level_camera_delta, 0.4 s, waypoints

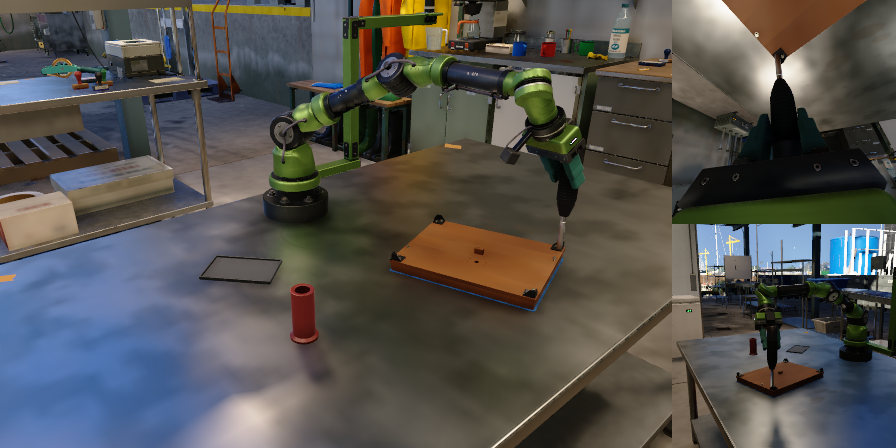R 445 344 989, 50 83 25, -49 3 87, 38. Camera 534, -1 40 91, 100 2 0

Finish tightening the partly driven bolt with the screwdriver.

R498503500501499501490
